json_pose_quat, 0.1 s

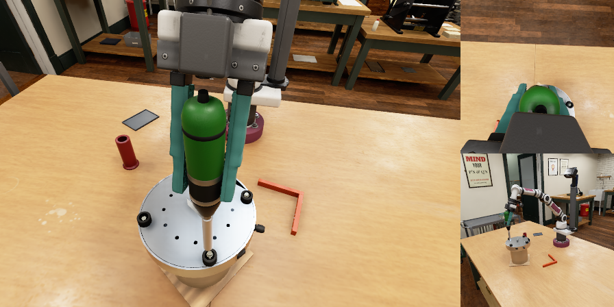R 574 -3 375, 40 -2 -92, -6 -100 0, 35. Camera 715 33 552, -72 -6 -69, -13 99 5
{"arm": {"position": [0.574, -0.003, 0.375], "rotation": [0.005, 0.979, -0.028, 0.204], "gripper": 0.035}}

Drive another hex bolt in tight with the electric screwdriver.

{"arm": {"position": [0.568, -0.003, 0.366], "rotation": [0.003, 0.976, -0.028, 0.217], "gripper": 0.025}}
